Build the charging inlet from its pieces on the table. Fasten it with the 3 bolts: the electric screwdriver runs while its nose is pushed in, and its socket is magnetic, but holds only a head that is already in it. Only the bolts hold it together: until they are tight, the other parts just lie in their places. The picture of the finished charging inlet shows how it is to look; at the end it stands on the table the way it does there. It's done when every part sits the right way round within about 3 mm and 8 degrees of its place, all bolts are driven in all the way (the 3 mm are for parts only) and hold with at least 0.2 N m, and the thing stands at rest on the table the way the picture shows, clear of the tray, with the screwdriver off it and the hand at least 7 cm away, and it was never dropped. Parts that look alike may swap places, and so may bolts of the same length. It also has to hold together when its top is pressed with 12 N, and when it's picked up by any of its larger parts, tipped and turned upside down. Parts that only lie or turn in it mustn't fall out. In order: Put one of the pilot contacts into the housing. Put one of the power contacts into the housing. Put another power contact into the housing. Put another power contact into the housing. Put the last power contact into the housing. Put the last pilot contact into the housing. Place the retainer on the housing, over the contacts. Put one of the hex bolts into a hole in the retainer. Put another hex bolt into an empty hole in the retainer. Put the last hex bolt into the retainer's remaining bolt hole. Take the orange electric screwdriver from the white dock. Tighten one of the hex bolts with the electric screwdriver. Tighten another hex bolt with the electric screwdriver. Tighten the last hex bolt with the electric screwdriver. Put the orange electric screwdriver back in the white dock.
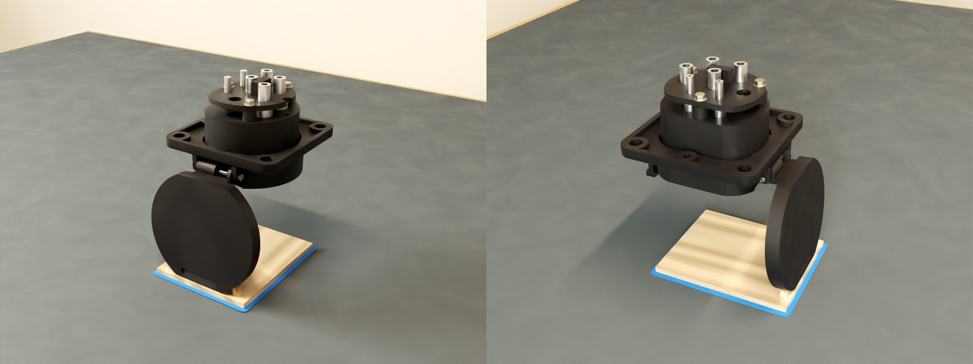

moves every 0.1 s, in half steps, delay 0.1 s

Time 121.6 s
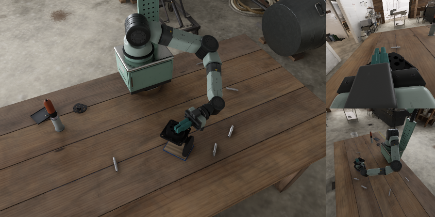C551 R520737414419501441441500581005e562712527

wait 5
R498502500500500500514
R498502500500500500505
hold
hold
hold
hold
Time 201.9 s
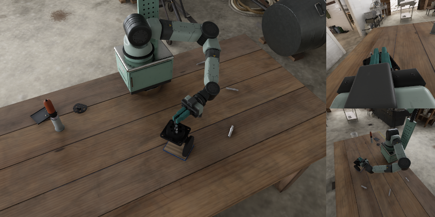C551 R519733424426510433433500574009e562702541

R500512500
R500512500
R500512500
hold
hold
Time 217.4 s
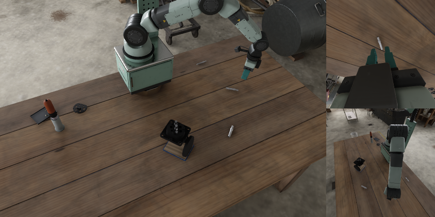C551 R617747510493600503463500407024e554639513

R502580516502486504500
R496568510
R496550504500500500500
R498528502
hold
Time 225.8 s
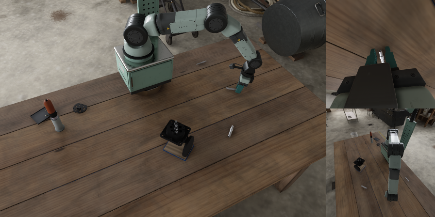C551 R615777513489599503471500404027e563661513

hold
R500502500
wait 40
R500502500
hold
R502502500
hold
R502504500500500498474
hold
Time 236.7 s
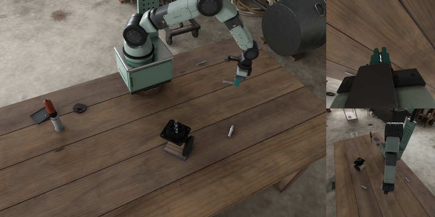C551 R603753501494600501477500403009e551636507

R422460432500488492500
R422460430498486492500
R420462428498484490500
R422462430500482488500
R426462430500480488500
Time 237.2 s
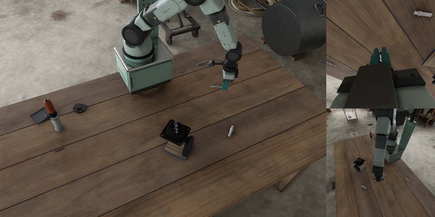C551 R583743483503600500489500401009e534619496

R426460432500478486500
R428462438500478484500
R430462438500478482500
R428462436502476480500e392476454
R426462436504476478500e388482458
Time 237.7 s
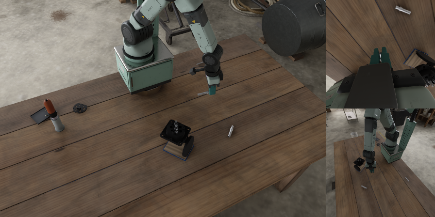C551 R563733466517599501508500400009e510609483

R424462434504480476500e384488462
R424464434506482472500e384496464
R422468430508486470500e382506464
R424472430508488466500
R426474430510492466500
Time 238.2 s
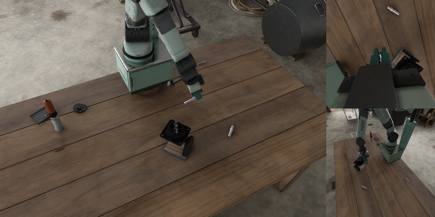C551 R544724449538592511525501403009e480606473

R422476428510494464500e372542462
R422478432510496464500
R426480434512498462500
R428482436512498462500
R444496446512498464500
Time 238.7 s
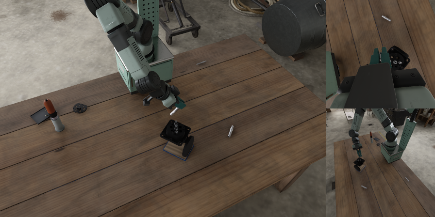C551 R525717432564574521530500405009e448617464

R470514464510500468500
R498532484510500472500
R518544500508500476500
R528544510504500484500
R520530510502500492500
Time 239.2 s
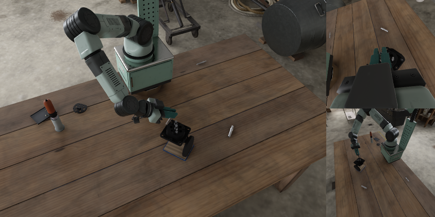C551 R519722424582551527531500405009e431638455

R510516506
hold
R500502500
hold
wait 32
R498500500502500496500
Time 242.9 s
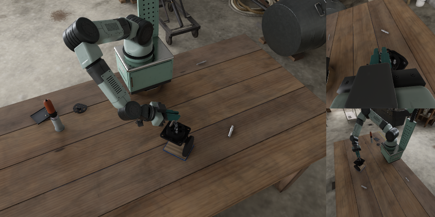C551 R522726425583548528531500405009e430644453

R496500498502500490500
R492500494504500486500
R494502494504500490500
R498504498
R502504502
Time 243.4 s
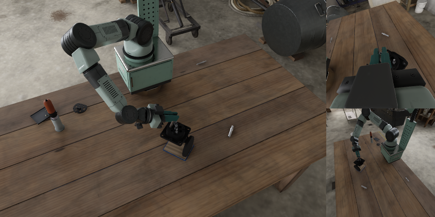C551 R520726424587540529531500405009e427649452

R504504502
R506502502
R508502502500500498500
R502502500502500494500
R496502496504500488500
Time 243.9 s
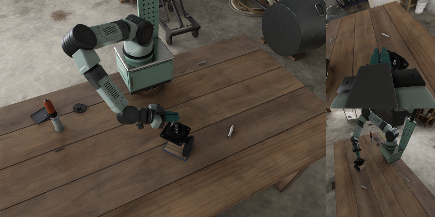C551 R522727425587540529532500405009e427650451

R492502496504502484500
R492500496504500484500
R492500496504500484500e488530498
R492500496504500484500
R492502496504500486500
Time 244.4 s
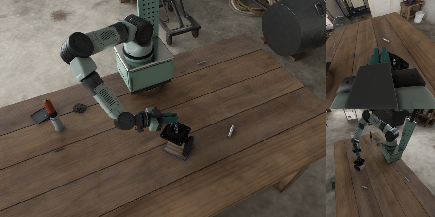C551 R520727424592527530531500405009e423658451

R492502496504500486500
R492504498504500486500
R492506498504500486500
R492508496504500488500
R492508496502500490500
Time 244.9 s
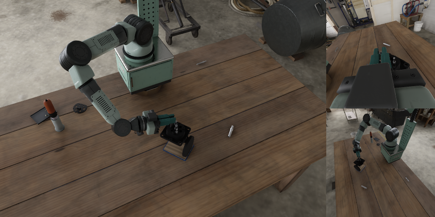C551 R518728423594514531531500405009e420667450

R494510498502500494500
R498510498
R500512498
R500512500
R500512500
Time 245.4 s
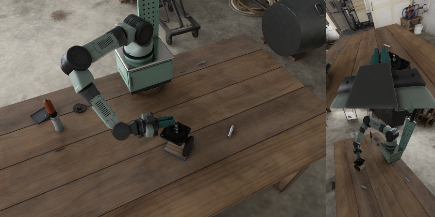C551 R517731423594510532532501405009e419672450

R500512500
R500512500
R500512500
R500512500
R500512500
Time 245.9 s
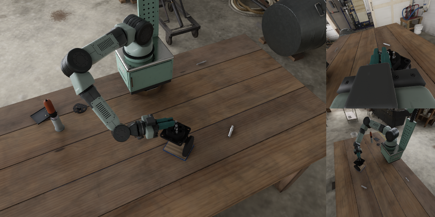C551 R517734423594509531532500405009e419674449

R502514500
R502514500
R502514500
hold
hold
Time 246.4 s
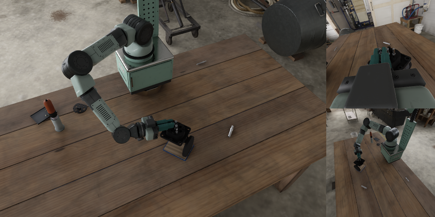C551 R517737423594509531532500405009e419677449

hold
R502502502
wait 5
R502502502500500500514
R502502502500500500505
hold
hold
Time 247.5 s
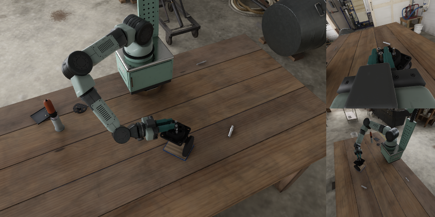C551 R517737423595509531531500405023e419677449

hold
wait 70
R500498498
R498490498
R496480498498500502500
R492462498498500506500
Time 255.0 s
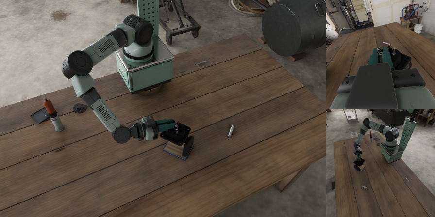C551 R517736423595510531531500405014e419676449

R488448498496500510500
R500450504494496518500
R518462510490492526504
R540486518488486530500
R556504524488484532500
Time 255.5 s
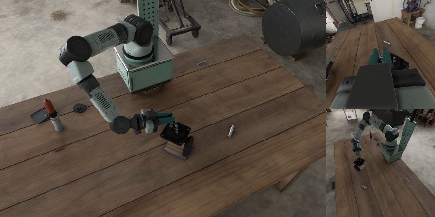C551 R517726424592523533534500406014e421660451

R564516528488482530500
R568520530486482530500
R568522526484482530500
R570520526484482530500
R568522524482482528500
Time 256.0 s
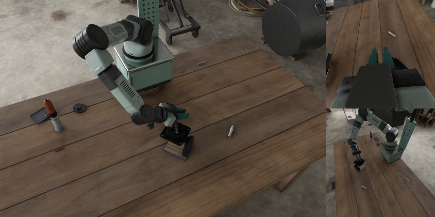C551 R533729431575551541548500412018e442645446

R566522522482482528504
R566520522480482528500
R566516524480482526500
R566516526478480526500
R564518526478482526500
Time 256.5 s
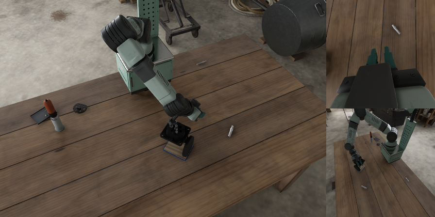C551 R550734437553574542562500422022e469635444

R564518526478482524500
R562518524476482524500
R566516522474482524500
R564516518476482522504
R566516518474482520500
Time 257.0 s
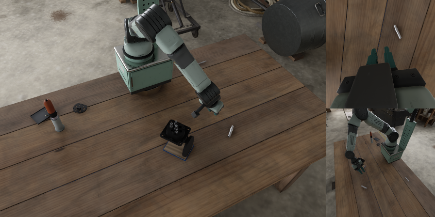C551 R567739443528591531575500433022e498629452

R564516518474482520500
R564514518472482520500
R566516520472482518500
R566520518472482516500
R566528518472482516500
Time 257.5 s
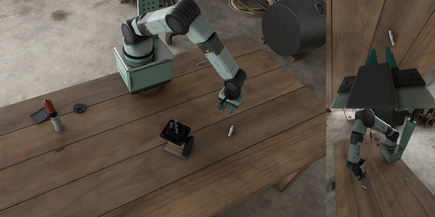C551 R584743448507599511585500447026e524631466

R556550512474484514500e586546558
R544572506478486512500
R526578500486492506500
R512572498492496502500
R502552496
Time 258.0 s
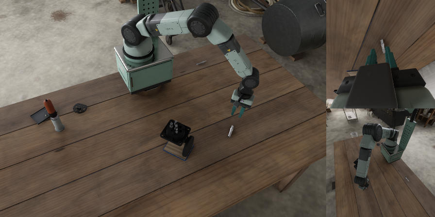C551 R597757450495600492591501458026e544643477

R500534498
R500516496500500500500
R500506498
hold
hold
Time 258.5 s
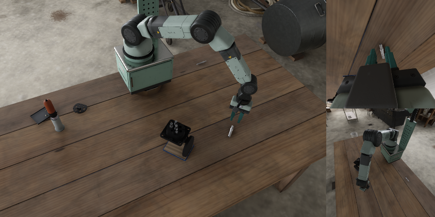C551 R597765449495599490591500459026e546649477

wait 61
R500506500
R500516498
R498530494
R496544492
R496548494
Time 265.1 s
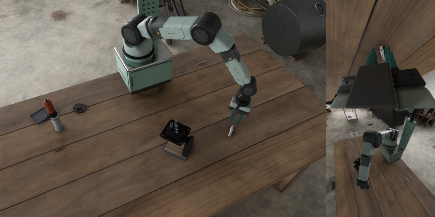C551 R597768449495599490591500459026e547652476

R498542498
R498530500
R498522500
R500512500
hold
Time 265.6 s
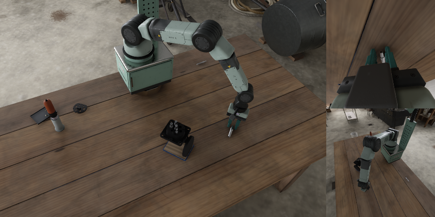C551 R596778448495599491591501459026e549659475

hold
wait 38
R500500500500498500474
hold
R500500500500500500500
hold
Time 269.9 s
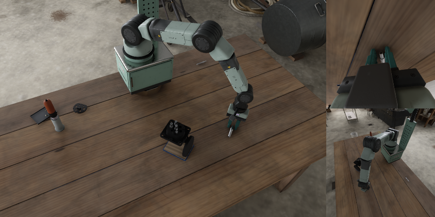C551 R596778448495599490591500459018e549659475

hold
hold
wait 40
R500494498
R502484498
R500466498
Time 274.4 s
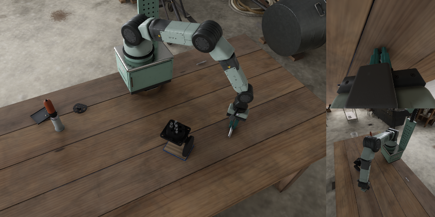C551 R596778448495599490591500459009e549659475

R498444500500502500500
R492428498500510500500
R486416496500520500500
R480426494500530500500
R480452494502536500500
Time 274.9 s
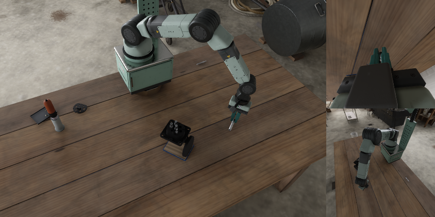C551 R595761447495599490587499450009e545647476

R478474494502540500500
R476484492502540502500
R476486492500538500500
R478488492500538500500
R478486492500540500500
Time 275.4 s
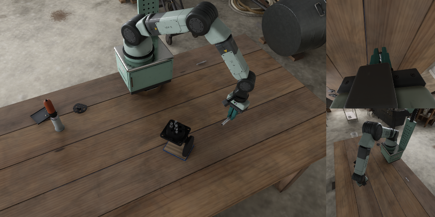C551 R589755446492600494564500424009e541640477

R478488492500538500500
R476488492500538500500
R476488492500538500500
R476486492502540498500
R478486492502538498500
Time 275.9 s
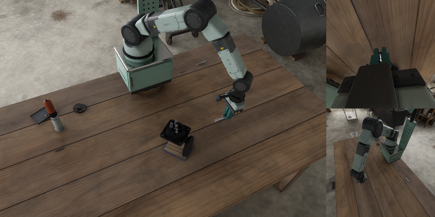C551 R583751444491600497534500406009e539636478

R478488492500538498500
R480488492500540498500
R480488492500540496500
R478486492500540496500
R480486492500538496500
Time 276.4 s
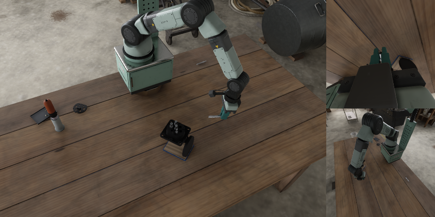C551 R577748442494600500499500400009e536632478

R480488492500538496500
R480488492500538496500
R478488490498540494500e490482510
R478488490498538494500
R478488494498538494500
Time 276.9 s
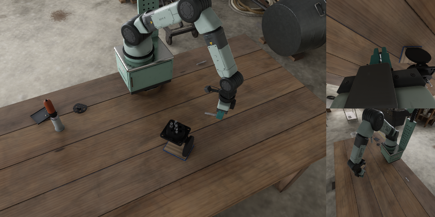C551 R572745439498600501464500407009e533628479

R480488494498538496500
R480488492496538496500
R482490490494538494500
R482492490494538494500
R480490490494538494500
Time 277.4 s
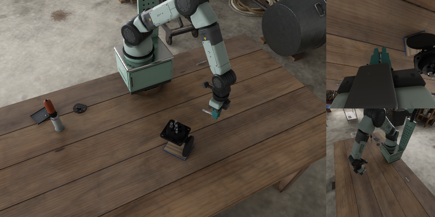C551 R566742437503600497434499425009e530623481

R480490490494538494500
R480490490494538494500
R478488490492536496500
R478488490492536496500
R480488490490536496500
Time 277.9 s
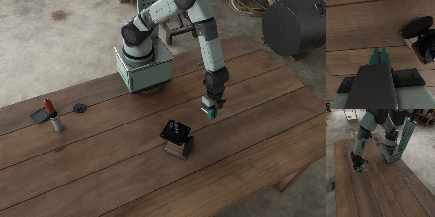C551 R561739435506599489413499451009e528620485

R480488490490538496500
R480486488488536496500
R478486488488536496500
R476486488486538498500
R478486490486536500500
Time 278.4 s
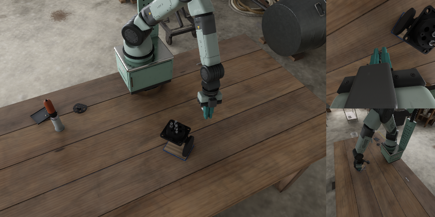C551 R556736432504597477402500482009e530617492

R478484490486536500500
R478484490486536500500
R476482488486538502500
R476482490484536502500
R478482490484534504500
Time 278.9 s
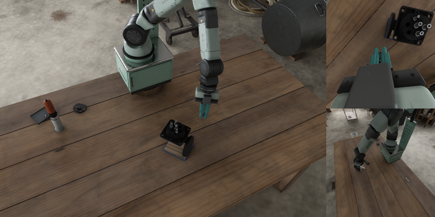C551 R550732429494594465401500516009e536618503

R476484490484534506500
R476482490484536506500
R476480492484536506500
R474480492484534508500
R474480490484534510500
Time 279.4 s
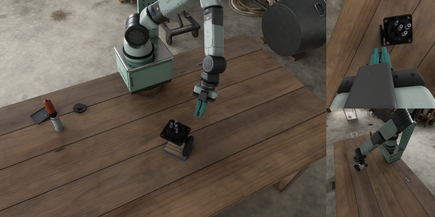C551 R544727426477587457411500546009e545626516

R474480490484534512500
R476478492486534512500e540564530
R474478492486534512500
R474480494486534514500
R474480494488536514500
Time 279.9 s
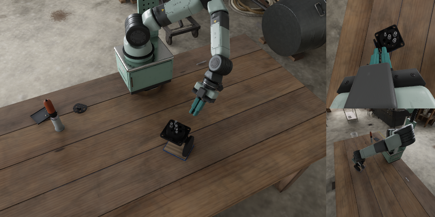C551 R537721424455578456430500571009e555640524

R474480496488536516500
R472480496490534516500
R472482496490532516500
R470482496490534518500
R468496494492530520500
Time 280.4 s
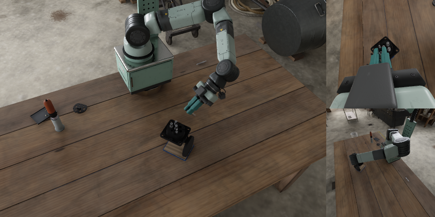C551 R530716423433566466455500589009e561655522

R466514492492524522500
R462532490492516522500
R466542490492506520500
R472540492494500514500
R480530494498500510500
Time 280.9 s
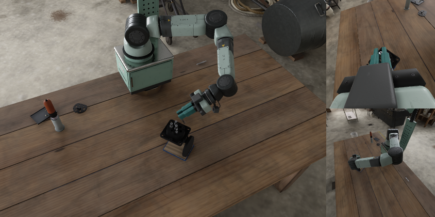C551 R521722421418550473469500595009e565671516

R488516496
hold
hold
hold
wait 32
R502502500498500504500
